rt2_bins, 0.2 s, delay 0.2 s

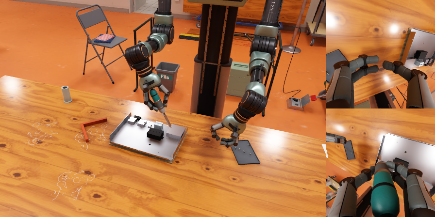R 455 -126 213, 2 43 -90, 28 -87 -41, 19, tips 0 -18 145, 12 20 146, -12 16 146. L 473 136 107, -1 -40 -92, 4 -92 40, 7, tips 0 13 129, 12 -11 131, -12 -11 130. Base. Camera 1317 167 827, -78 -26 -57, -32 95 2

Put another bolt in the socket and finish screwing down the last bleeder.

0 108 106 119 101 131 108 247 128 128 128 128 128 128 128 128 128 111 146 113 149 136 173 241 128 128 128 128 128 128 128 128 128 128 128 128
